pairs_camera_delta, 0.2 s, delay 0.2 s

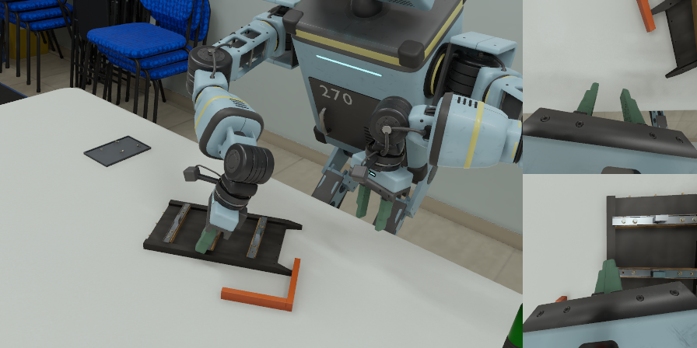R -117 142 1079, -45 77 45, -2 -51 86, 0. L 213 85 1056, -7 86 50, -60 -44 67, 40. Base. Camera 1461, 8 -86 -50

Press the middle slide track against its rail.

R: position x=+21 y=+4 z=+0 rotation rx=-0.2 ry=+0.6 rz=-2.8 grip=+1 | L: position x=+2 y=+0 z=+0 rotation rx=+0.0 ry=-0.1 rz=+0.1 | base forward=+0 left=+0 turn_left=+0.0
